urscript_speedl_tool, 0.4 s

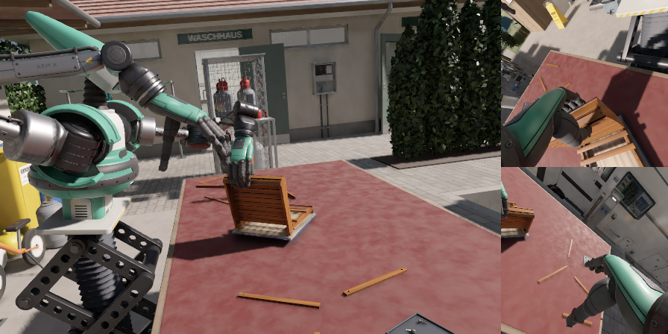R -120 128 644, 0 100 0, 99 0 14, 96, tips 15 -12 123, 21 106 124, 4 106 125, -13 107 122, -28 104 102. L -58 280 1028, 7 98 19, 35 -20 91, 24, tips 11 -29 123, 21 -69 124, 4 -67 124, -12 -74 121, -27 -86 110. Base. Camera 481, -2 22 97, 100 9 0

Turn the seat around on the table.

speedl(in_tool([0.000, 0.000, 0.000, 0.00, 0.00, 0.00]), a=5) # right
rq_move(0) # right
set_thumb([0.000, 0.000, 0.000]) # right
set_index([0.000, 0.000, 0.000]) # right
set_middle([0.000, 0.000, 0.000]) # right
set_ring([0.000, 0.000, 0.000]) # right
set_little([0.000, 0.000, 0.000]) # right
speedl(in_tool([-0.074, -0.023, -0.005, 0.00, 0.12, -0.64]), a=5) # left
rq_move(230) # left
set_thumb([0.005, 0.000, 0.000]) # left
set_index([0.001, -0.002, 0.001]) # left
set_middle([-0.001, -0.003, 0.000]) # left
set_ring([0.000, 0.000, 0.000]) # left
set_little([0.000, 0.000, 0.000]) # left
set_base([0.000, 0.000, 0.000])
